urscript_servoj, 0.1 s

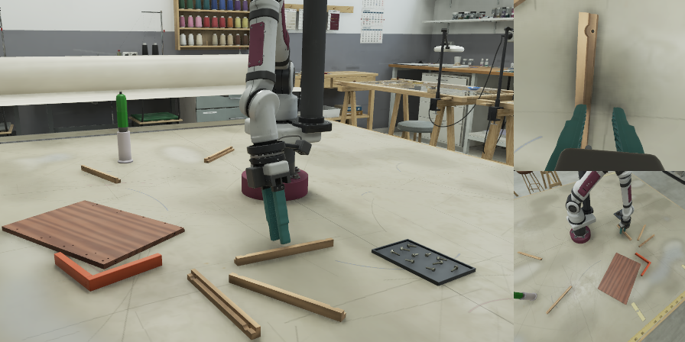R joints -56 36 123 31 20 17, 163 321 28, -8 20 -98, -1 -98 -20, 28. Camera 574 1058 379, -43 -87 -26, -90 44 0
servoj([-0.9806, 0.6226, 2.1514, 0.5475, 0.3519, 0.2961])
rq_move(166)

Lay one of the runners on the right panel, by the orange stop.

servoj([-0.9853, 0.5924, 2.1734, 0.4707, 0.3674, 0.3690])
